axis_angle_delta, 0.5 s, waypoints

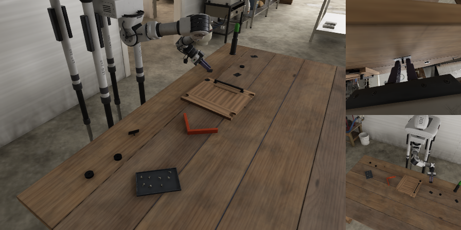R 528 353 19, 75 24 -62, -31 95 0, 16. Base. Camera 1105 -910 672, -45 66 -60, 83 56 0

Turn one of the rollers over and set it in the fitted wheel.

position: 0.0 0.0 0.0; rotation: 0.30 0.94 -0.16 0.6; gripper: 0.7
base: 0.0 0.0 0.0
